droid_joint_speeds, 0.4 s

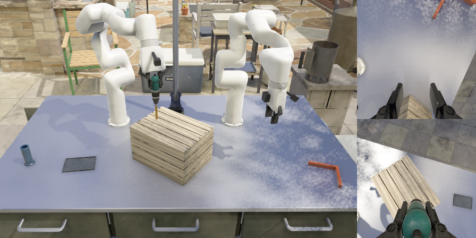R joints 41 -33 2 127 -11 63 -153, 378 -87 400, 41 13 -90, 31 -95 1, 34. L joints 1 -24 -15 136 -7 67 -91, 401 431 249, 0 0 -100, 98 17 0, 50. Camera 1581 5 976, -85 1 -53, 1 100 0

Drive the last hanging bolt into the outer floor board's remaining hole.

[-0.08, -0.32, -0.25, 0.09, -0.07, 0.19, -0.25, 1.00, 0.00, 0.00, 0.00, 0.00, 0.00, 0.00, 0.00, 0.43]
